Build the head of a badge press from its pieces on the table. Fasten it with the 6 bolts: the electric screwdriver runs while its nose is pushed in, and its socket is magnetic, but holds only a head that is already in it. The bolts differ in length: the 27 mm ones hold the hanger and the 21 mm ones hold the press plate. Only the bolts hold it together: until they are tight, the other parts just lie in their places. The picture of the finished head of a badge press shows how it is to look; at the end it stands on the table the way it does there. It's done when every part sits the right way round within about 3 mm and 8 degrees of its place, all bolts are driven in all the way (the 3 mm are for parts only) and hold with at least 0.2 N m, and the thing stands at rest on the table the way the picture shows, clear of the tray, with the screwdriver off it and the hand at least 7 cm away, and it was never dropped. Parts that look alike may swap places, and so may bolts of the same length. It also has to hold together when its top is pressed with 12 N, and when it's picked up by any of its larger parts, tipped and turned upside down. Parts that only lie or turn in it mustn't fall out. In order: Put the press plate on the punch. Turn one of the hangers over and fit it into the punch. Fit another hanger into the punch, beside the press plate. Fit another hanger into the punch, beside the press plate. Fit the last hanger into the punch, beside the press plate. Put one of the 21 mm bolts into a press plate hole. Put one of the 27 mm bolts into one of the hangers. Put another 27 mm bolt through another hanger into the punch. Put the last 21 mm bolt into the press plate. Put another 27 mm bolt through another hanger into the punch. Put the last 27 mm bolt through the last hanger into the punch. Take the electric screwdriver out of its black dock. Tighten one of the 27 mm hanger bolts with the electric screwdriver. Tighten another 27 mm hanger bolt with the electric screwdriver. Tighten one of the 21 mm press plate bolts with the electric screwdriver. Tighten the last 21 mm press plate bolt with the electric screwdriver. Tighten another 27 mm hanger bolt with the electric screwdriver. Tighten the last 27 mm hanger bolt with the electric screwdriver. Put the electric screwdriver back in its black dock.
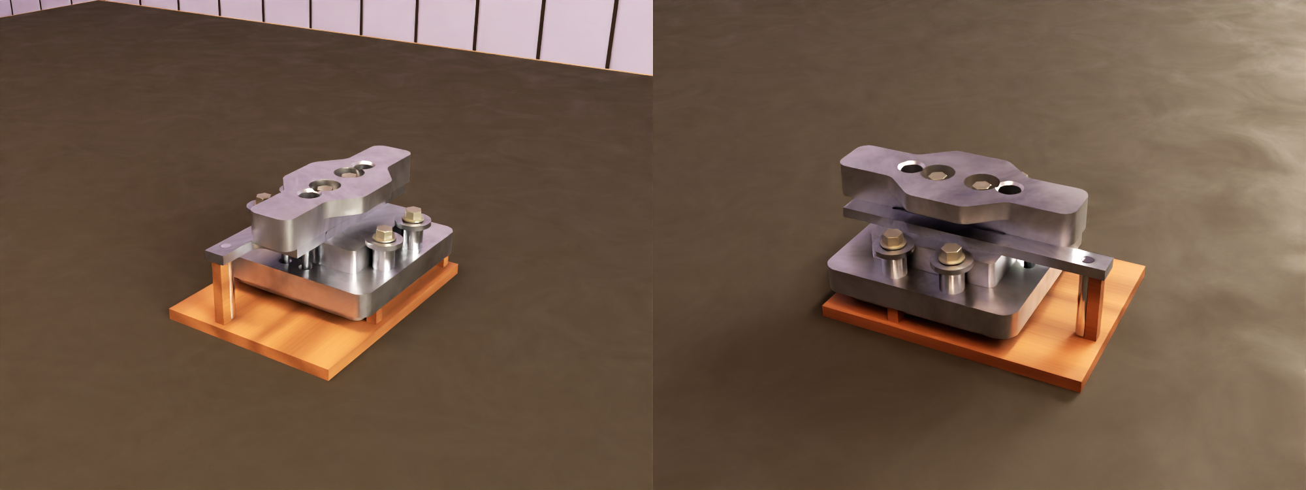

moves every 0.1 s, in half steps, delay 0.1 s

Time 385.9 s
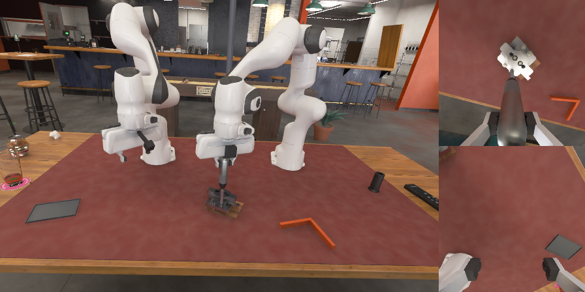C524 R433599431501600500431501428080e406488530 L511598424501600500593499537031e580494505

L502484504
L498468504
L494456505
L477468508
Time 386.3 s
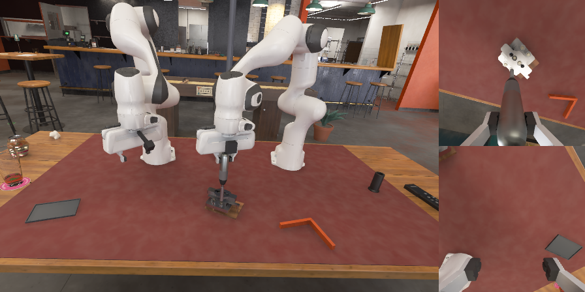C524 R433599431501600500431501428080e406488530 L511594424500600500593500537031e581493506

L463488513
L465504513
L481510506
L494508503
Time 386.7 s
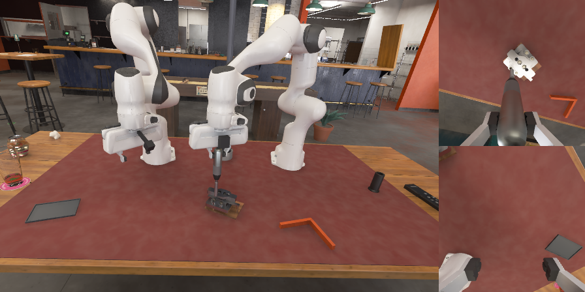C524 R433599431501600500431501428080e406488530 L505593427501600500593499537031e580493507

hold
hold
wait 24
L500502498
L498506498
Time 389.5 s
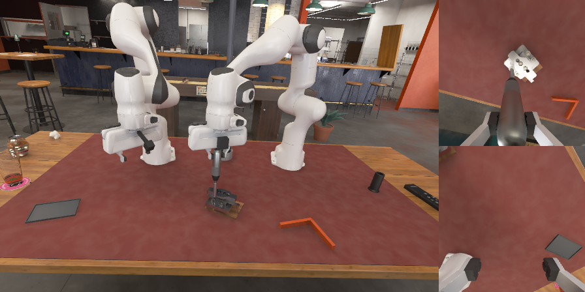C524 R433599431501600500431501428080e406488530 L504593427501600500593500537031e579493506

L500508500
L500506500
L500506500
L500504500
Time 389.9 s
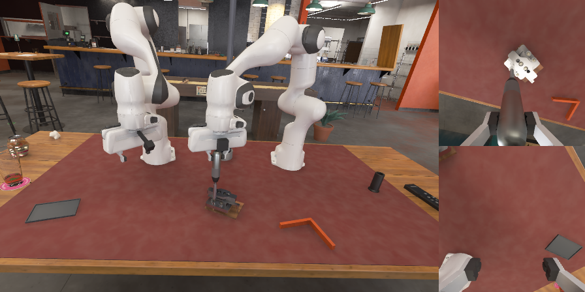C524 R433599431501600500431501428080e406488530 L504595427501600500593500537031e578494506

L500504500
L500508498
L502510500
L502510500
